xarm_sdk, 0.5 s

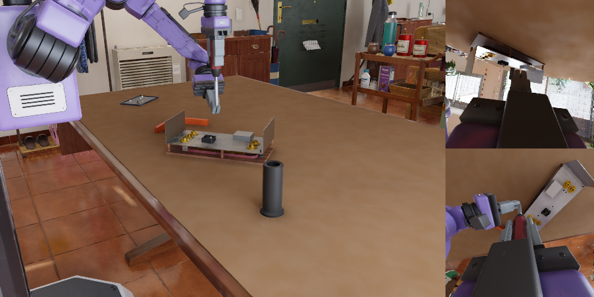R 535 -40 990, 0 0 -100, -6 -100 0, 28. L 538 -24 846, -18 -80 -58, 98 -21 0, 2. Base. Camera -7 -1072 1155, 45 82 -35, 88 -48 -2
right.set_servo_cartesian([535.0, -39.9, 989.8, -179.7, 0.2, -3.4])
right.set_gripper_position(256)
left.set_servo_cartesian([538.0, -24.1, 846.0, -179.7, 54.5, 77.9])
left.set_gripper_position(15)
base.move(0.0, 0.0, 0.0)

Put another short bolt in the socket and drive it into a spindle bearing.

right.set_servo_cartesian([535.1, -39.5, 989.1, -179.9, 0.1, 20.4])
right.set_gripper_position(0)
left.set_servo_cartesian([537.8, -24.0, 846.0, -179.7, 54.5, 77.9])
left.set_gripper_position(0)
